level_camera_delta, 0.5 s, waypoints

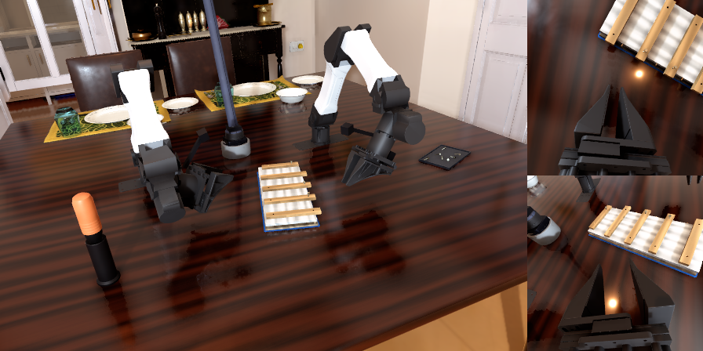R -133 444 874, 64 50 58, 67 2 -75, 45. L 179 472 852, -47 84 -26, -38 7 92, 17. Camera 542, -3 46 89, 100 7 0

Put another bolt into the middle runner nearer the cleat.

L674513545503488479496
